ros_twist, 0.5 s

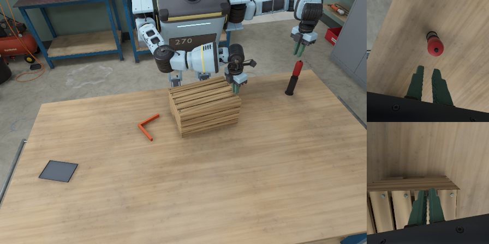R 462 150 180, -5 13 -99, 94 35 0, 6. L 341 500 267, 1 0 -100, 94 35 0, 16. Base. Camera 1331 -203 931, -68 7 -73, 15 99 -4

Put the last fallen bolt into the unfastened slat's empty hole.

right_twist: {linear: {x: 0.000, y: 0.000, z: -0.002}, angular: {x: 0.00, y: 0.00, z: 0.00}}
right_gripper: {position: 0.000}
left_twist: {linear: {x: 0.000, y: 0.000, z: 0.000}, angular: {x: 0.00, y: 0.00, z: 0.00}}
left_gripper: {position: 0.016}
cmd_vel: {linear: {x: 0.000, y: 0.000}, angular: {z: 0.000}}
